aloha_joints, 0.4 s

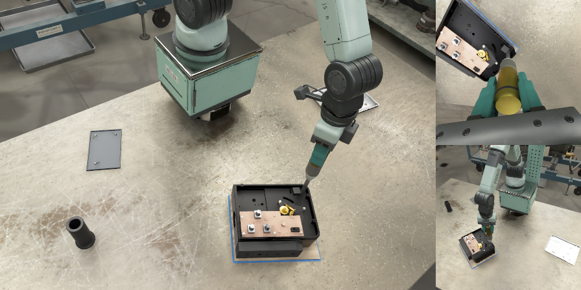R joints -9 30 -9 110 10 37 -27, 469 -8 239, 8 3 -100, -34 94 0, 33. Camera 662 -489 829, -46 40 -80, 57 82 8
[-0.155, 0.516, -0.156, 1.912, 0.177, 0.651, -0.464, 0.35]

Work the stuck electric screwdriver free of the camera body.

[-0.109, 0.533, -0.127, 1.916, 0.211, 0.644, -0.512, 0.00]
